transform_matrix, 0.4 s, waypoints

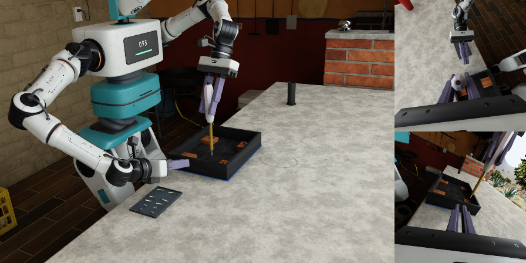R 433 -220 77, 19 94 -29, 96 -12 25, 9. L 484 -137 238, -9 -43 -90, -98 21 -1, 28. Base. Camera 1050 -1151 637, -48 80 -38, 87 49 -5
right matrix: -0.204 0.960 0.194 0.433 0.329 -0.120 0.937 -0.220 0.922 0.255 -0.291 0.077; gripper: 0.009
left matrix: -0.192 -0.978 -0.085 0.484 -0.880 0.210 -0.426 -0.137 0.434 -0.006 -0.901 0.238; gripper: 0.028
base: 0.000 0.000 0.000

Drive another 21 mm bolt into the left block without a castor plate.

right matrix: -0.511 0.845 0.158 0.436 0.565 0.192 0.803 -0.246 0.648 0.499 -0.575 0.070
left matrix: -0.192 -0.978 -0.082 0.528 -0.880 0.208 -0.426 -0.100 0.434 -0.009 -0.901 0.220; gripper: 0.000
